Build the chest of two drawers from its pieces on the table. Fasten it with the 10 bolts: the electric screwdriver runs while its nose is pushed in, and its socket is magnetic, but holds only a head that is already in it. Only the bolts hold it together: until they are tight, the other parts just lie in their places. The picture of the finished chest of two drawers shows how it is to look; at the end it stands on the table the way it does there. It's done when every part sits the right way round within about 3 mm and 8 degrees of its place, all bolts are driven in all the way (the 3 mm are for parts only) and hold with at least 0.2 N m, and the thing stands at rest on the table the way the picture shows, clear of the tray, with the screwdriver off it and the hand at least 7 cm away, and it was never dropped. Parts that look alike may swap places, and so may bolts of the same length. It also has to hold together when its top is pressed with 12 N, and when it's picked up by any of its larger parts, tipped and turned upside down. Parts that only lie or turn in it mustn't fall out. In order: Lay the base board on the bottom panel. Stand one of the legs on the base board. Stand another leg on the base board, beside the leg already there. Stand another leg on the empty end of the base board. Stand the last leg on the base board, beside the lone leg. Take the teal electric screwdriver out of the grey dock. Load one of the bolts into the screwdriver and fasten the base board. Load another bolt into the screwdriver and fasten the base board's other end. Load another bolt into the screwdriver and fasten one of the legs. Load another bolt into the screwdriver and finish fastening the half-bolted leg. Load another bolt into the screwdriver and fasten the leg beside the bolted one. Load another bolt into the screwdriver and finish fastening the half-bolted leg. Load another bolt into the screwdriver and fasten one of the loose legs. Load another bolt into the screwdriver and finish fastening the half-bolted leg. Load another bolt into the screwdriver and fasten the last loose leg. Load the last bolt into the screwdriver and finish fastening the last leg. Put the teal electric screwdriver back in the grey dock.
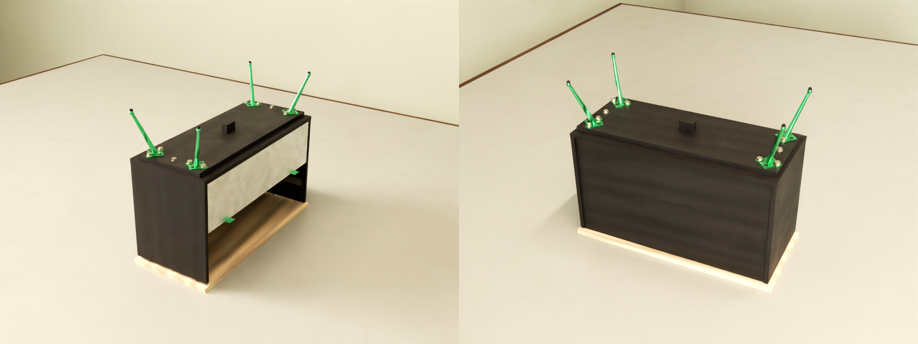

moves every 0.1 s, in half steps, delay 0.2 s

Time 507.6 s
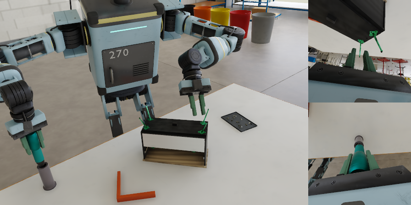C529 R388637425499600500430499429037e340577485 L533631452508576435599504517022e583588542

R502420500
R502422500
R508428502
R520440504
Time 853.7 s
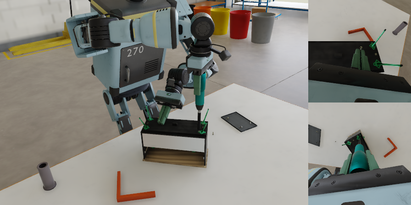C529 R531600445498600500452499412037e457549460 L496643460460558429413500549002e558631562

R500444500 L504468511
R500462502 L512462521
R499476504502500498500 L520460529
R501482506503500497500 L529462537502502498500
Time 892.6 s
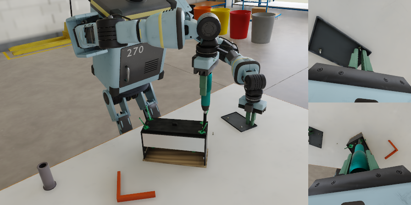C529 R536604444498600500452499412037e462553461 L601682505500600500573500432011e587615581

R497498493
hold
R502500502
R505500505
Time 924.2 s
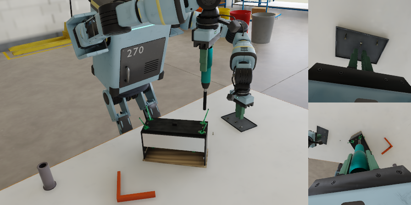C529 R536583444498600501452500412037e465544467 L591677513501600501458500591012e600591583

L491514496500498502500
L492518498500496502500
L496518499
L498516500
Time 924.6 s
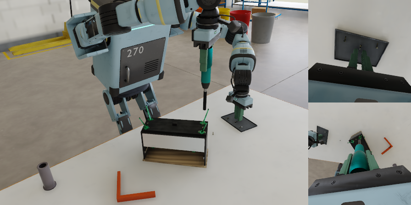C529 R536583444498600501452500412037e465544467 L589679513500600501456499590012e599593582

L498510500
L500506500
L500504500
hold
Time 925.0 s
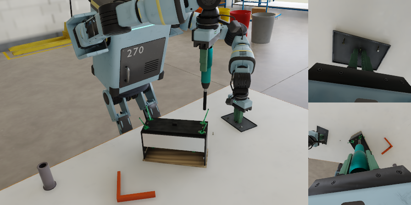C529 R536583444498600501452500412037e465544467 L589682512500600500455500589012e598594582

L500502500500500500488
hold
hold
hold
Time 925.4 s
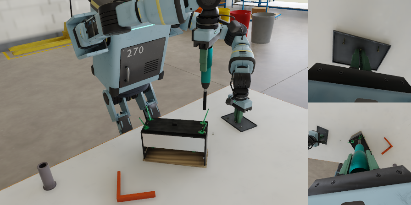C529 R536583444498600501452500412037e465544467 L589682512500600500455500589002e598594581

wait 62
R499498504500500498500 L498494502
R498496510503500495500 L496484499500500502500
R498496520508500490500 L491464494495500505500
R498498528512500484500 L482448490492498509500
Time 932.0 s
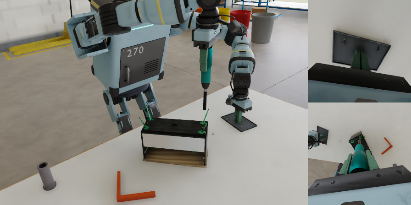C529 R536583445499600501452501412037e464544465 L589681512500600500455500589002e599594582

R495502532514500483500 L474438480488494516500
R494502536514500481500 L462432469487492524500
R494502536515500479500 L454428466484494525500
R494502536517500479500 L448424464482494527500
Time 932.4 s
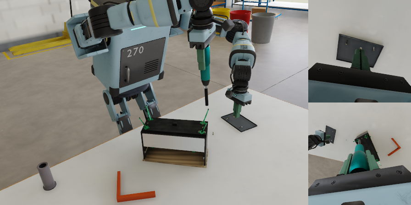C529 R536583451511599510453514413037e454545460 L584670509491599493453502588002e601590585

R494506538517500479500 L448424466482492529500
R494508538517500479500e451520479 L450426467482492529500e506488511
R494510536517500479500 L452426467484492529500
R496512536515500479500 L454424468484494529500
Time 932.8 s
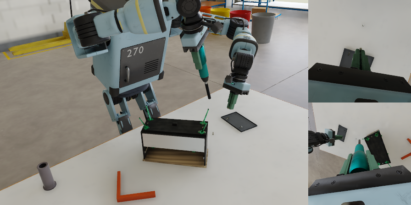C529 R535584459527594521456531416036e444550454 L573653501472594479447503585003e602587588

R498514538515500479500 L458426468484494529500
R497514540517500479500 L463434474486494528500
R500516539514500481500 L471450482490496520500
R503520533512500484500 L480464488493498513500
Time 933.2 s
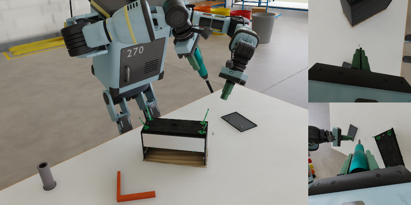C529 R534588467541586532463547420037e435557451 L563637494454582467443501582002e602587589

R508522528508500490500 L489480494496498507500
R514524521505500495500
R513522515 L500500500
R510516508500500498500
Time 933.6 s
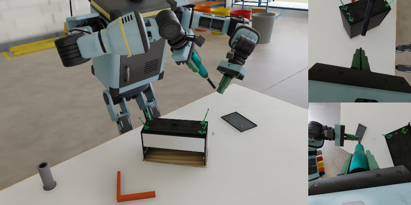C529 R535592474549578538468557424037e432563450 L560630492448577462441500581002e602587589

R505506503
hold
R500498500
hold
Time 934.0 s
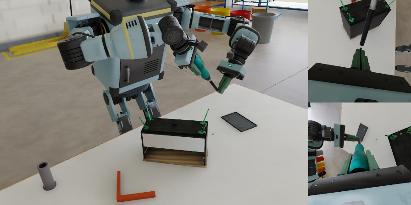C529 R537595475550578538468557425037e433564450 L560630492448577462441500581002e602587589

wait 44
R502502502
R503506505
R503508505
R503506503
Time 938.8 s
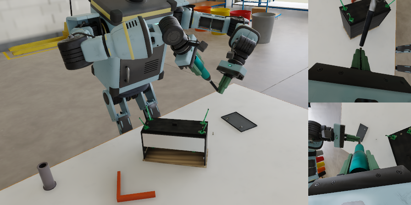C529 R538596476550578538468557424037e434564450 L560630492448577462441500581002e602587589

R503504503497494497500 L500498500
R501502504491486492500
R500500502486478489500
R498502498484474486500 L498498500
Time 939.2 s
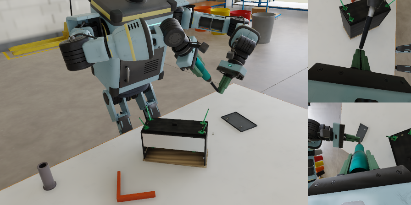C529 R538598477550578538474556421037e434565450 L560630492448577463441500581002e602587589

R501502496483472486500
R503502497483472486500
R504498501481472486500
R503498503481472486500
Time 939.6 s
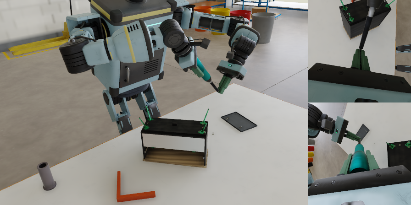C529 R538598476550577539496547412037e435567450 L560630492448577462441500581001e602587589

R501498504479470485500
R497502503479468483500
R498502502476462480500e498504500
R500502498472456478500
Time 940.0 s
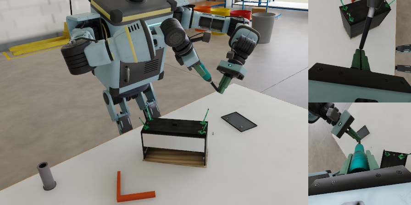C529 R538598476550578538522531407037e435568450 L560630492448577462441500581002e602587589

R500498498470454477500
R502500498470454477500
R502500498470454477500
R500500498470454477500
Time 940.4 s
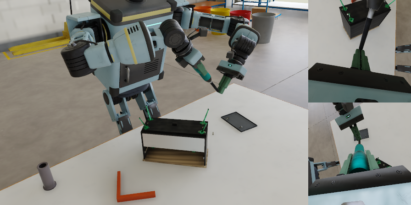C529 R538598476550578538555505417037e435570450 L560630492448577462441500581002e602587589

R500500498470454477500
R500500498470454477500
R502500498468454477500
R502500498469452475500
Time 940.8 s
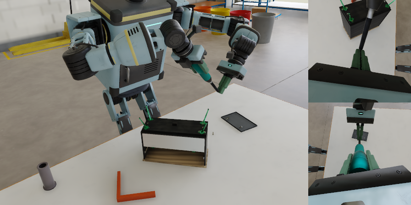C529 R539598476550578538579477443037e436573450 L560630492448577462441500581002e602587589

R502498498467450474500
R502498498467452474500e502500500
R502498498476464480500
hold
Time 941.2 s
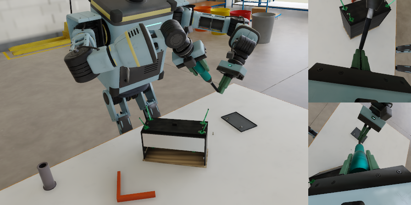C529 R539598475550578538586453483037e437574450 L560630492448577462441500581002e602587589

R500500500497498497500
hold
hold
hold
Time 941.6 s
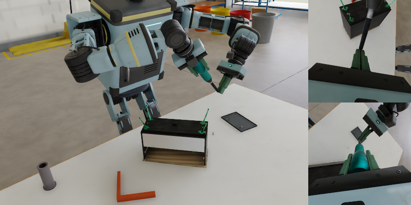C529 R539598475550578538585449492037e437574450 L560630492448577462441500581001e602587589

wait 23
L500502500500500500515
L500502500500500500510
hold
hold
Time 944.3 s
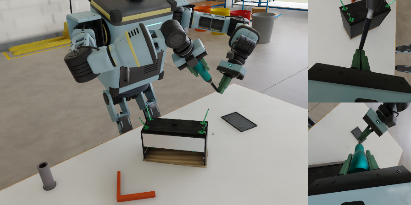C529 R539598475550578538585449491037e437574450 L560630492448577462441500581012e602587589

hold
R497494497 L502496502
R491486494500500500500 L505492505502498500500
R477478491497500503500 L513494507508490502500
R464472488494500507500 L519502508517478506488
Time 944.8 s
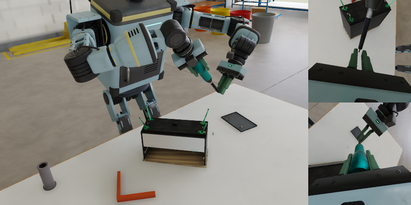C529 R539598475550578538585449491037e436574450 L560630492448577462441500581012e603586589

R449470489491500512500 L519516508527464508500
R438470493486500517500 L519528506537454510500e502484492
R429476497483500521500 L520536502541446509500
R425480498481500522500 L522542503541442509500
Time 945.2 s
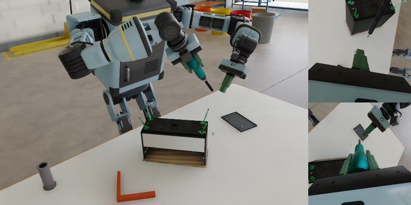C529 R530592473544583533589455494037e431568449 L564632494452580465426485566000e603584589

R427484499480500524500 L520544502539438508500
R429484497480500524500 L520544504540438506500
R429486497480500524500e474464505 L518544504538438504500
R429490497481500522500 L520542504536436504500
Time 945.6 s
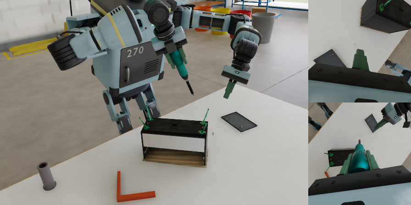C529 R514588472529594520596470499037e425560449 L568641494461587471408465520000e602583585

R431494497483500523500 L518540504532434503500
R433500498482500525500 L519544506532432503500
R441504500483500521500 L520540504529432500500
R451514498486500517500 L520540504529432498500
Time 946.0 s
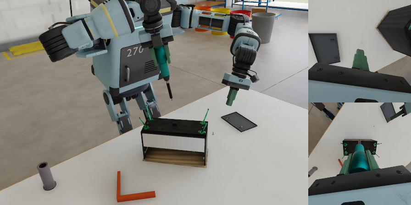C529 R499587471512599506599488502036e420555450 L572651496471593478413464466000e601583581

R466528497491500512500 L518542504527432498500
R482540498496498507500 L518542502525430497500
R492546500e493516496 L518542504522430494500e491502476
R500542502 L518540504520430494500
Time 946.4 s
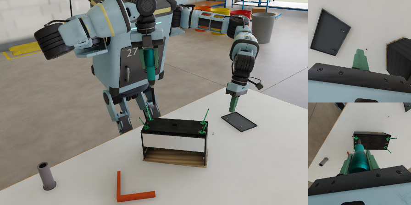C529 R490591471501600497600499503037e417556450 L576660496481597486443477421000e599585576

R502530502 L518540504518430492500
R500518502 L518540504518428492500
R500510502 L518540504516432491500
L519538506512438490500
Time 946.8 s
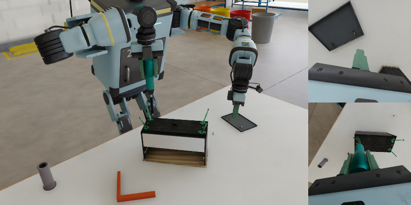C529 R489600471500600497600500504037e417559450 L580669497492599493490492401000e596586571

L513530505508450491500
L510518502506466493500
L504508501503482497500
hold
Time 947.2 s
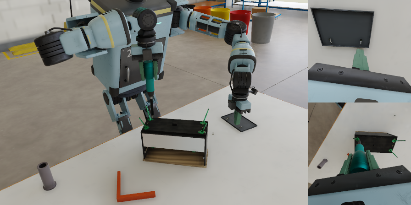C529 R489601471500600497600500504037e417559450 L584676498499600500532500405000e593589567

hold
hold
hold
hold
hold
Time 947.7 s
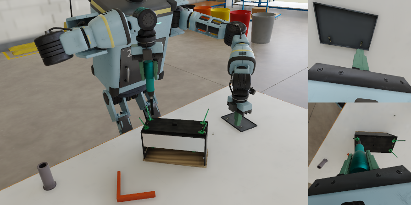C529 R489601471500600497600500504037e417559450 L584676498500600500536500407000e593589567

hold
hold
hold
hold
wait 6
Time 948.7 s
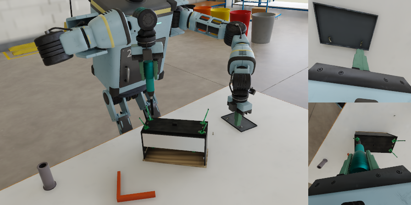C529 R489601471500600497600500504037e417559450 L584676498500600500536500407000e593589567

hold
hold
hold
hold
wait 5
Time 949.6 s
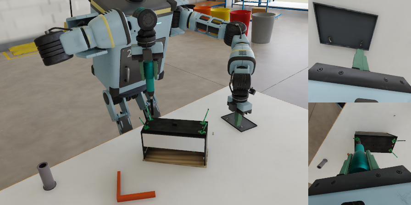C529 R489601471500600497600500504037e417559450 L584676498500600500536500407000e593589567

hold
hold
hold
hold
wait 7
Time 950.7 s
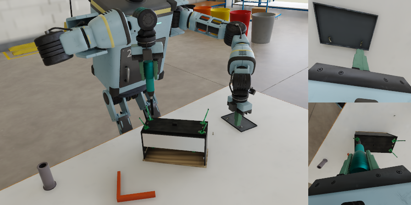C529 R489601471500600497600500504037e417559450 L584676498500600500536500407000e593589567

hold
hold
hold
hold
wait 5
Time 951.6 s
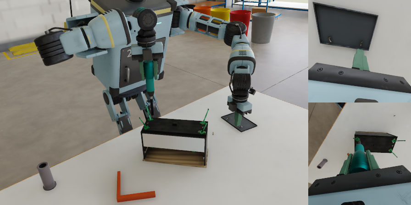C529 R489601471500600497600500504037e417559450 L584676498500600500536500407000e593589567

hold
hold
hold
hold
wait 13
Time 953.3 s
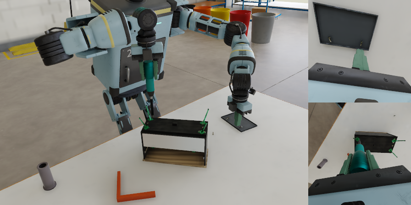C529 R489601471500600497600500504037e417559450 L584676498500600500536500407000e593589567

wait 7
R498502500 L504502501
R498510500 L507504504
R498516498 L515508505500502500500
R498514498 L523510507
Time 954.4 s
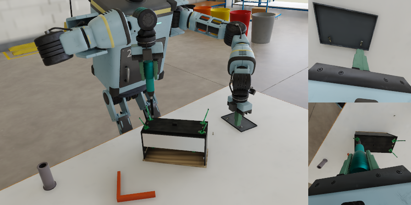C529 R489601471500600497600500504037e416560450 L585677498500600500536500407000e593590568

R500508500 L521512507
R502504502 L513512505
R501504504 L508512502500502500500
R501504506500500500500
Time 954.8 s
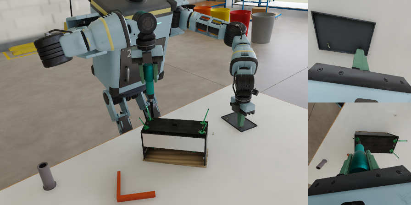C529 R489603471500600497600500503037e416561450 L589679499500600500536500407000e594591569

R499504504 L504502501
R498502498 L507500504
R497502495 L511500504
R495504493 L514500503
